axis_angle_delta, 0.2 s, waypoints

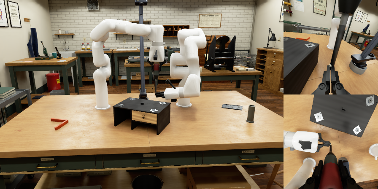R 262 81 342, 0 -3 -100, -21 -98 3, 36. L 268 100 155, -38 -91 -17, -92 35 18, 2. Camera 1756 -84 585, -96 4 -27, 5 100 -1

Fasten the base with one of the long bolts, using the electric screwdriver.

right position: 0.0 -0.1 -0.1; rotation: -0.98 -0.11 0.16 0.1; gripper: 0.0
left position: -0.2 0.0 0.0; rotation: 0.19 0.98 0.12 0.7; gripper: 0.0
